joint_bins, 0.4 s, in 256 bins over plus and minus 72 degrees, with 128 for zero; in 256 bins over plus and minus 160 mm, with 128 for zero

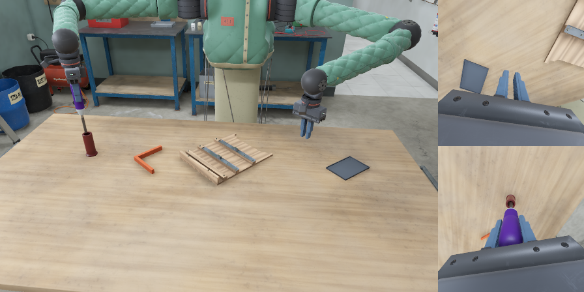R joints 90 77 -93 104 -92 86 -93, 696 -576 261, 1 -2 -100, -87 -50 0, 33. L joints 81 58 -94 112 80 -80 -164, 702 298 152, 0 0 -100, -64 -77 0, 12. Torso joints 718. Base. Camera 1798 80 760, -85 -9 -53, -10 99 0

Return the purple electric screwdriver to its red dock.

121 127 126 127 125 120 128 0 128 128 128 128 128 128 128 27 128 128 128 128
